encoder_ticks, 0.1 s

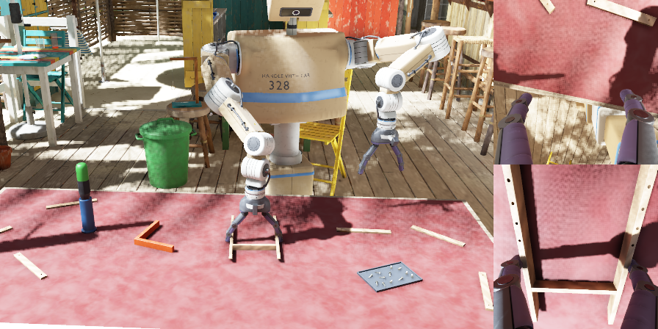R joints 82 8 -128 48 -53 18 61, 482 -237 11, 0 -1 -100, 21 98 -1, 126, tips 0 -81 142, 0 80 142. L joints 110 29 -125 116 -60 4 -97, 345 235 149, 0 0 -100, 0 -100 0, 126, tips 0 75 146, 0 -74 147. Torso joints 527. Base. Camera 1865 -567 828, -91 20 -37, 21 98 0
2982,2140,589,2592,1441,2251,2741,126,0,-81,142,0,80,142,3304,2376,621,3373,1367,2098,949,126,0,75,146,0,-74,147,527,0,0,2048

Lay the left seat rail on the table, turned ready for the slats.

3011,2187,619,2705,1425,2197,2764,126,0,-65,148,0,57,149,3305,2376,622,3374,1367,2097,949,126,0,75,146,0,-74,147,527,0,0,2048
